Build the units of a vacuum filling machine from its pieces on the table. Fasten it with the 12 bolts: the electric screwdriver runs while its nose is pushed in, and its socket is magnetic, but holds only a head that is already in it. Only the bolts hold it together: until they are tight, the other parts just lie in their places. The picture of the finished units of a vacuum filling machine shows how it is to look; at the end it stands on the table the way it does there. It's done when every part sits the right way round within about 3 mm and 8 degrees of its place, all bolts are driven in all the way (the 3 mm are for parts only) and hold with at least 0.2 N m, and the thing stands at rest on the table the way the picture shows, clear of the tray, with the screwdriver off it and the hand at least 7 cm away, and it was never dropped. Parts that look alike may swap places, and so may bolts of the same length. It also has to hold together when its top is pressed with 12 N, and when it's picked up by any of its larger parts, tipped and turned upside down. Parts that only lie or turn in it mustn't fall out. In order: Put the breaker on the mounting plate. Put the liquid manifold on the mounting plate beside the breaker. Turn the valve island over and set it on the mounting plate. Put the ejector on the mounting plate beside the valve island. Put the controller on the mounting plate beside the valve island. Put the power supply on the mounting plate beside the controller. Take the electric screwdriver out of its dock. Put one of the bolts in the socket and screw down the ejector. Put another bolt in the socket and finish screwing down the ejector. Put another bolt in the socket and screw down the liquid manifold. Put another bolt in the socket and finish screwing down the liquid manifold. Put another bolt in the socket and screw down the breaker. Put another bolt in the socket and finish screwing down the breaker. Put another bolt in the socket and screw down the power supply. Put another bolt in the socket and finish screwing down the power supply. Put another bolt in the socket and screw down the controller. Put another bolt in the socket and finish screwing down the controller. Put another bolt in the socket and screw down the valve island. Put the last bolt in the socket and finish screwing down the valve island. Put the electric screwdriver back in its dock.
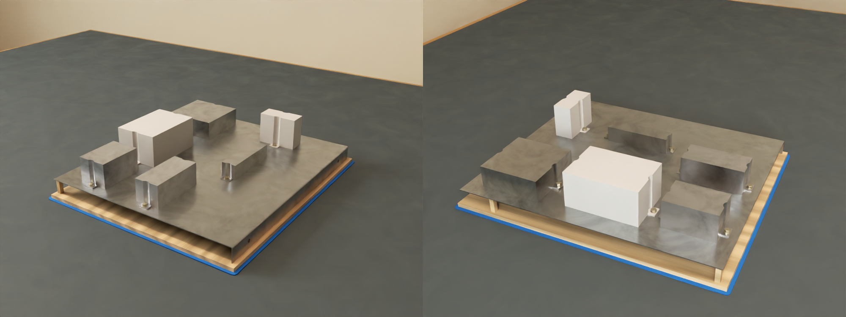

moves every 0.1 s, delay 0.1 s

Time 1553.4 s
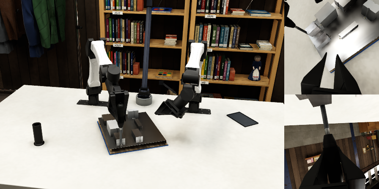C524 R483665537535542416592500539032 L524673571438578491548547574027

R501495497 L529506504488513488504
R500497497498500499500 L529505504489513489500
R501499497500500499500 L530504505490514489503
R500501499502500500500 L530504506491514488500
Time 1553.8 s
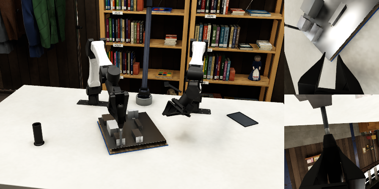C524 R483666537535542417592500539032 L534675573448585488567548557034

R500503500503500501500 L531503506492515488506
R500503501503500501500 L532502507493515488500
L533500508493516488500
R499503502 L534500508494516488500
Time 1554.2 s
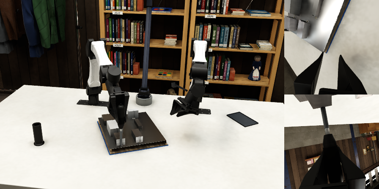C524 R483666536535544417592500539032 L546676576460591489583541538040

L533500509494516488500
L533500510496516489500
L533498511496517489500
L533497511497518489500
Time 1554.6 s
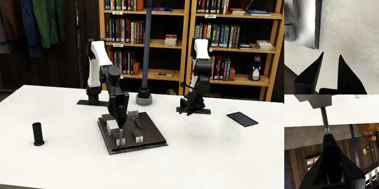C524 R483666536535544417592500539032 L558676580472596491594529517040

L533496512498518489500
L533495512499518489500
L532494512500518490500
L532492512501518490500
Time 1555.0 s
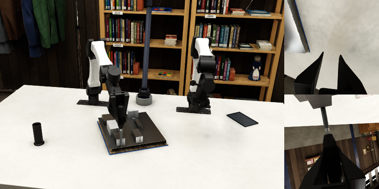C524 R483666536535544417592500539032 L571674584484599494599516494040

L531491513501518490500
L530491513502518491500
L529492512503518492500
L525492510503516493500
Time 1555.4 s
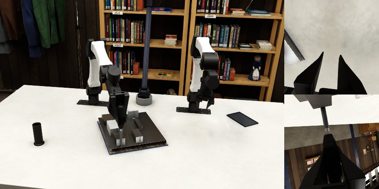C524 R483666536535544417592500539032 L582671589495600499596505471040

L520493508502513494500
L513494506501509496500
L508496503501505498500
hold
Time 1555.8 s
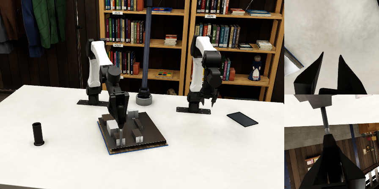C524 R483666536535544417592500539032 L587669591501600502591500459040

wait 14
R499505503
R498508505504500501500
R496515508506500502500
R494524513510500503500
R493531517512500504500
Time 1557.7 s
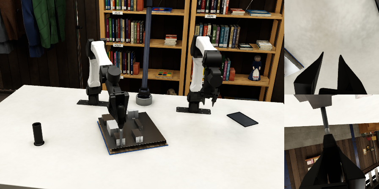C524 R482666536535544417592499539032 L588669591501600502591500459040

R493534519514500505500
R493535520
hold
R492534519
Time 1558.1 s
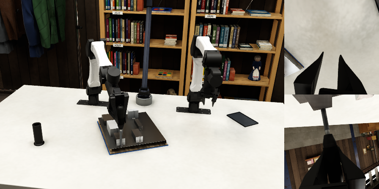C524 R482667537535544417592499539032 L588669591501600502591500459040

hold
hold
hold
hold
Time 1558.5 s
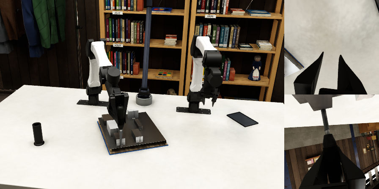C524 R482668537535544417592499539032 L588669591501600502591500459040

hold
hold
hold
hold
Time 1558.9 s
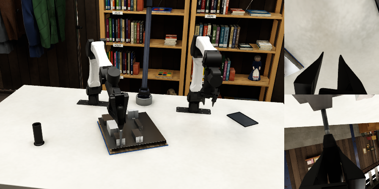C524 R482668537535544417592499539032 L588669591501600502591500459040

R492533519
hold
R493533519515500506500
hold
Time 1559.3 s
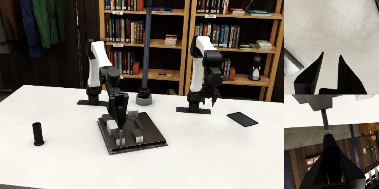C524 R482668537535544418592499539032 L588669591501600502591500459040

hold
hold
R492533519
hold
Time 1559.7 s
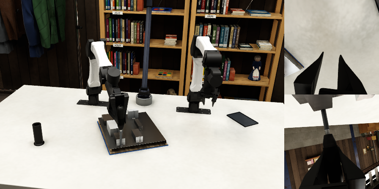C524 R482668536535545418592499539032 L588669591501600502591500459040

R492533519
hold
R492533520
hold
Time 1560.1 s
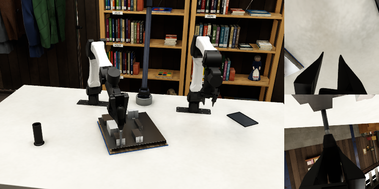C524 R482668536535545418592499539032 L588669591501600502591500459040

hold
hold
R492533519
hold
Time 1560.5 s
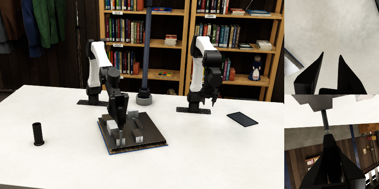C524 R482668536535545418592499539032 L588669591501600502591500459040

hold
R492533520
hold
hold
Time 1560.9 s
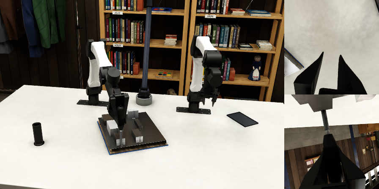C524 R482668536535545418592500539032 L588669591501600502591500459040

R492533519
hold
hold
hold
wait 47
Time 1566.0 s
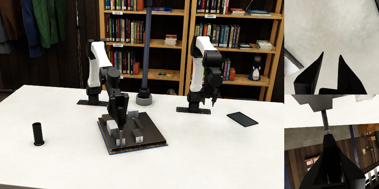C524 R483668536536545418592500540032 L588669591501600502591500459040

R493528517513501504500
R495516511508501503500
R498503504503501501500
R500492497498501499500
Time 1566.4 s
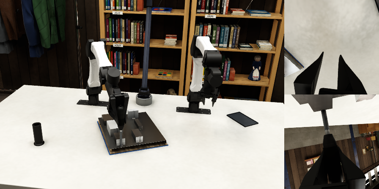C524 R483667536536544418592499540032 L588669591501600502591500459040

R501485493495501498500
R501483493495501498500
R502481494
R501480494
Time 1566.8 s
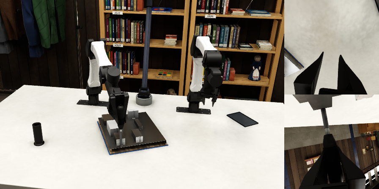C524 R483665536536543417592499540032 L588669591501600502591500459040

R501480494
R501480494
R501477493
R501469492
